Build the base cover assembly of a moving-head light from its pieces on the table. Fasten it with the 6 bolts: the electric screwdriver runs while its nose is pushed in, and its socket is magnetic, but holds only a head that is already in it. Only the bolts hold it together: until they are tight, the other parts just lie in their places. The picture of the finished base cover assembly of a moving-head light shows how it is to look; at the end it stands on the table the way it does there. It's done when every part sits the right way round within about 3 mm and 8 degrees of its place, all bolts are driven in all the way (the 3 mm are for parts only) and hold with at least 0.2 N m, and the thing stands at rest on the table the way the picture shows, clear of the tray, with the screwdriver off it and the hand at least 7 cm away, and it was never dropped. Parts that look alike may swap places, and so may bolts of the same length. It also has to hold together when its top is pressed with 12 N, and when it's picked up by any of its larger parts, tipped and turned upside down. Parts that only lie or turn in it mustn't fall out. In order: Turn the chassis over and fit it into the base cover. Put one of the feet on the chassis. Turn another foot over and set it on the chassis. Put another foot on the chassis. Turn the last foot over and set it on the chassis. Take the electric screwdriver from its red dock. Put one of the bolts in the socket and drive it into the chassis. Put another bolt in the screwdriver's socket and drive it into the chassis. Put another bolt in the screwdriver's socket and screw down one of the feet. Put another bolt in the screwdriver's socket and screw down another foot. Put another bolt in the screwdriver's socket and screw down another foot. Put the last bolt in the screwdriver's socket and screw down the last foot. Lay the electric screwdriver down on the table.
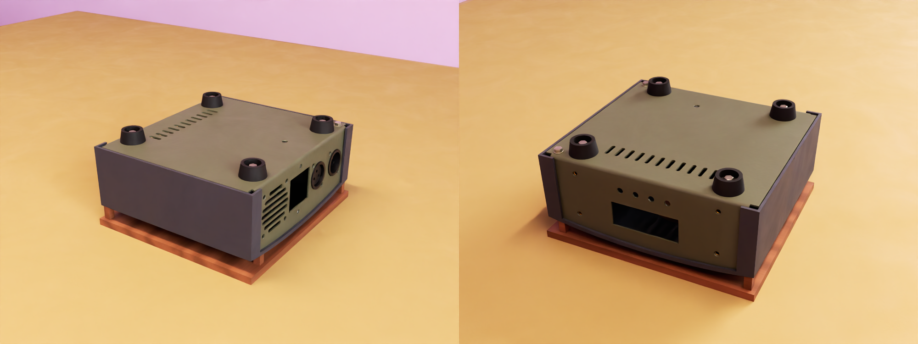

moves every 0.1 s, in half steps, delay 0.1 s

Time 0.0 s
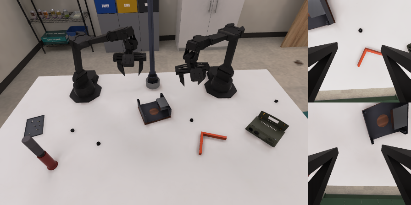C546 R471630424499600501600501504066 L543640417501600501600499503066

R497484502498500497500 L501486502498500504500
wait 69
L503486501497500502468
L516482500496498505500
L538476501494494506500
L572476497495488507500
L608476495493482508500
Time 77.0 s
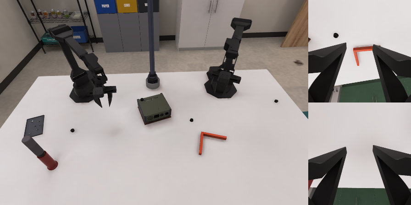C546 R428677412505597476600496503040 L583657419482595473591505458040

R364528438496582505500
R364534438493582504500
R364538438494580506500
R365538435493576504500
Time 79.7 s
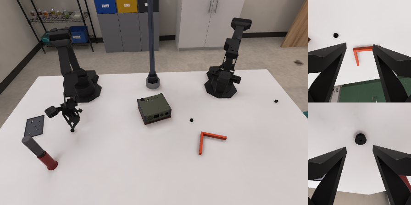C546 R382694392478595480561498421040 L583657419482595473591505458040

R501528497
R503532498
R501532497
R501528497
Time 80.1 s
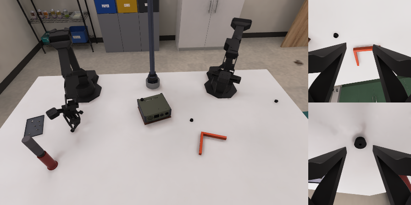C546 R382698392476595480560498420040 L583657419482595473591505458040

R501522497
hold
hold
hold
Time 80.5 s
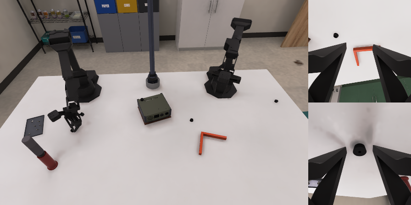C546 R382701392476595480560498420040 L583657419482595473591505458040

R499500498500500500495
R500500500
R500500500500500500495
hold
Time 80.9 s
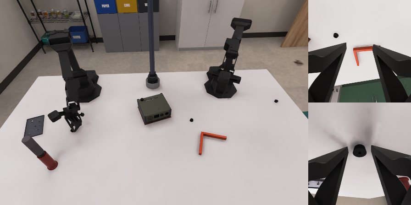C546 R382702392476595480560499420035 L583657419482595473591505458040

R500500500499500498495
hold
R500500500499500498495
hold
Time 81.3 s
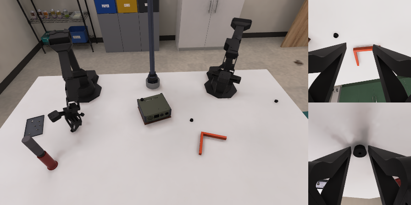C546 R382702392476595480560498420026 L583657419482595473591505458040

R499498498498500501495
hold
hold
hold
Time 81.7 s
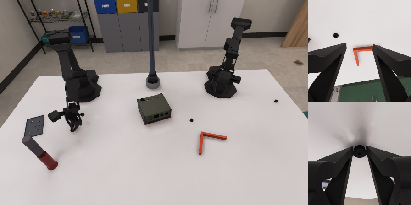C546 R382702392476595480560498420020 L583657419482595473591505458040

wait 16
R504488495497500499500 L491490496501498506500
R507468492494500497500 L477482493506492515500
R518446487493506492500 L454474490517484529500
R535424489494518485500 L427468487529476546500
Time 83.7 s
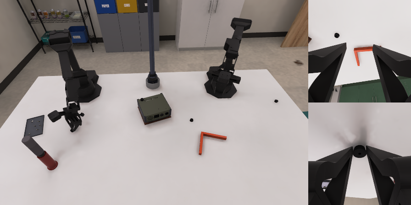C546 R382702392476595481560499420020 L582657420480595474591508459040

R559408491497534474500 L407466483539468558500
R586400501504550463500 L392464482547462565500
R609398508510562454500 L386464479554456565500
R625394512516570449500 L384464475559454565500
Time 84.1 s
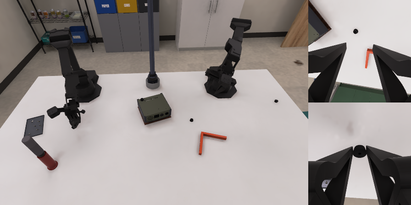C546 R389693393483598486547496412020 L570654418459590487590537477040

R635398516524572446500 L383466474561454561500
R638408519532572449500 L384468473562454559500
R641416519538570450500 L384472473565452555500
R642422521543568451500 L385476474568452553500
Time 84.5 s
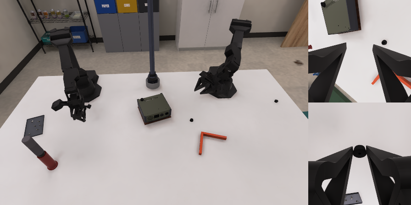C546 R407681396506600502509502400020 L553651415434575501574565516040

R641426519548564451500 L388482475570452549500
R641424519550562450500 L393492479575452544500
R638422519554560450500 L394498481577452541500
R636420515557556451500 L395502483579452540500
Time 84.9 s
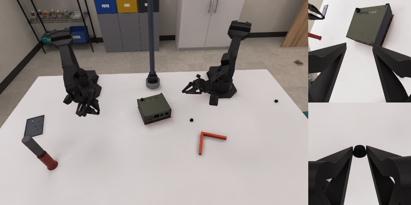C546 R428670400535592519475528407020 L536649412416553506547567558040

R634422515561552450500 L396506484579452537500
R634424515566548450500 L396508484580452534500
R634430515570546450500 L398508483579454532500
R632436516573542450500 L401506481574456531500
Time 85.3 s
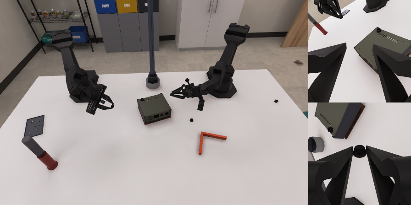C546 R448660403563571530462563432020 L520650409406534502516541590040

R631442514575538449500 L405502484564464525500
R628446509576534448500 L411496487546474519500
R619452509574528452500 L418486490529484513500
R602460508567520456500 L423480494
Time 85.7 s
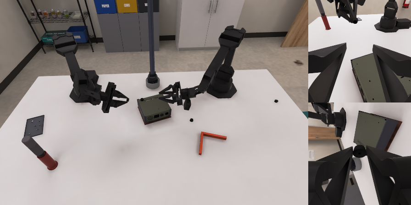C546 R468651405585538537471591471020 L506652407403522492493506600040

R577468506552514465500 L432476495506496506500
R550478503535508477500 L447476496
R527484503521504485500 L463478496
hold
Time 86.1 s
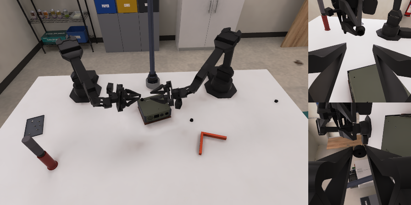C546 R481647406593510536488599502020 L496652407403520490490499599040

hold
hold
R502492503
hold
hold
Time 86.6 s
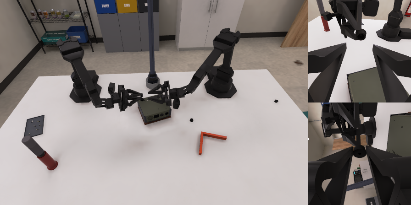C546 R482646406593506535491599506020 L494652407403520490490499599040

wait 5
L494480497
L489480497498498504500
L485480497499496505500
L477480497
L471478498497496506500
L468478500497496506500
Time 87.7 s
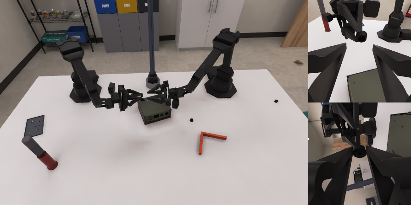C546 R482647406593506535491599506020 L493651407403520489488499599040

L466476501
L468476500
L471476498498500504495
L477478497
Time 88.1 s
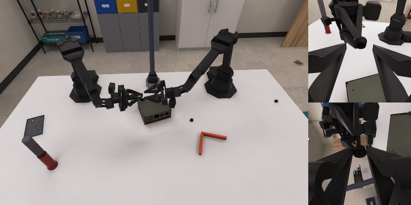C546 R482647406593506535491599506020 L489651407403519487487499599040

L484480496499500503495
hold
L492482498498500504495
hold
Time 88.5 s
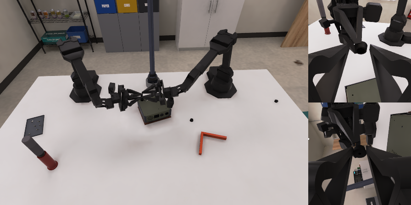C546 R482647406593506535491599506020 L486650407403519488487499599031

L495480499498500504495
hold
L496480498498500504495
hold
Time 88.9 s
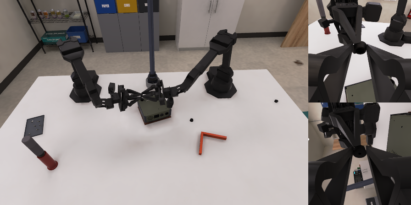C546 R482647406593506535491599506020 L486651407403519488487499599021

hold
hold
L496480498498500504495
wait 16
R502490503501500497514
hold
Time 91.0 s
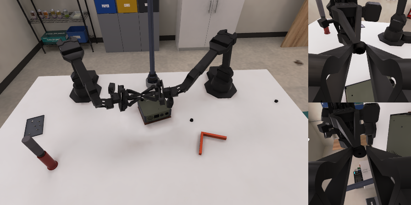C546 R482647406593506535491599507020 L486651407403519488487499599018

R498484504498500497500
R489472504495500496500
R478462506493500495500 L500476500
R464458505 L506468503497500506500
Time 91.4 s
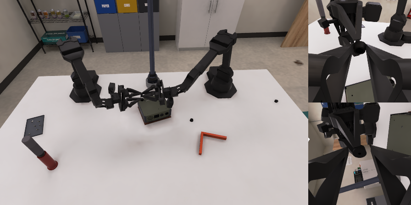C546 R482647406593506535491599507034 L486651407403519488487499599018

R447452508490500494500 L513462506495500507500
R426448508 L522460506
R410448509485498495506 L528458504
R400446507475496496500 L528452504492500507500
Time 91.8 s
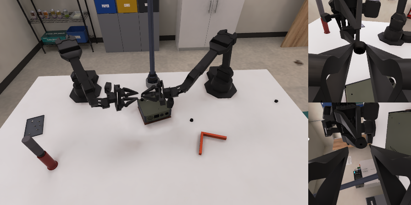C546 R476646406593506535491599506034 L487652407403520488488499599018

R401448509459492496500 L525450504488504507500
R416452510436486498500 L518446503477510504500
R429458514420480498500 L515444505463518501500
R442466515409476500500 L516446507445528493500
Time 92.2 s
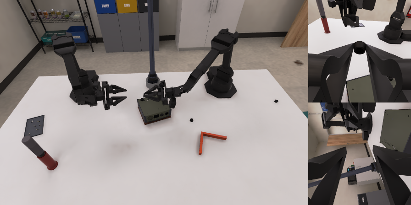C546 R462642406592512537491599491040 L490651407403520489489501599018

R447470517402472499500 L517448509430538488500
R452476517402468499500 L520454511421544484500
R452480517402464499500 L524460514417550481500
R454482516405460500500 L525464515416552479500
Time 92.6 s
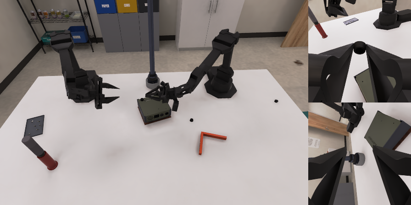C546 R454642408586531540495584447040 L492652409404528500508529595018

R453482514405458500500 L525466515413552479500
R451484512408456501500 L527472514414552480500
R450488510408454501500 L528474516414554480500
R452490509410452501500 L528474516416556479500
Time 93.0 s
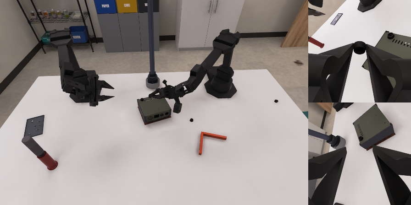C546 R447644409577550539510551415040 L496654411411544511538560570018

R453494511411450503500 L528474516416556479500
R453496511414448504500 L526474517416558479500
R451500515418444506500 L524476518417558481500
R450502518421442507500 L525476515419558480500
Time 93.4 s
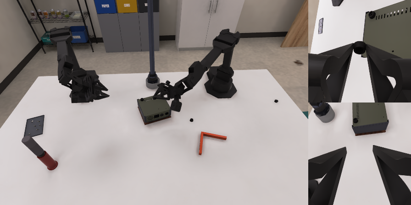C546 R440646410566568533535510407040 L500658413423562515564572527018

R451502515423440508500 L527480514420558477500
R451502512424438509500 L530486515421558476500
R450504510425436511500 L530490515422558474500
R450504510427434515500 L530494515422558474500
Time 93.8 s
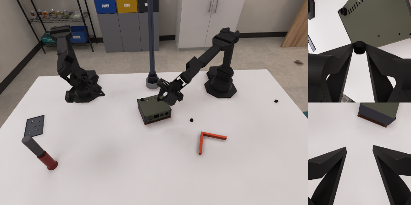C546 R433649412554581523564479426040 L505662415438578510575562477018

R450506510430432515500 L532498516424558473500
R452506509432432519500 L531500514427558473500
R452506509435430519500 L528500512432554475500
R451506508437430523500 L523502507444544479500
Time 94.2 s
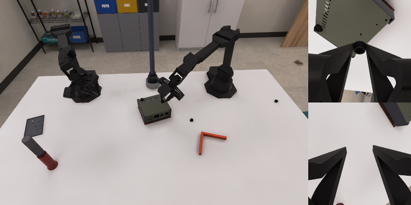C546 R425652413540591510587465464040 L509667417455589496569532436018

R450508506439428526500 L517510506457532486500
R450508506442430527500 L510524506474520492500
R452508505447432529500 L505526504486510496500
R461506504454442525500 L501516502
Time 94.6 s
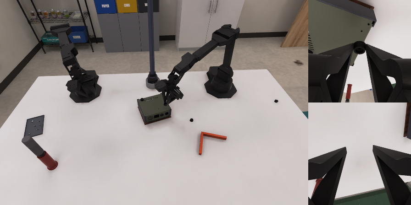C546 R418656414527596494596474510040 L513673418464592483557507418018

R469502502464456521500
R482498501475472512500 L500502500497502499500
hold
hold
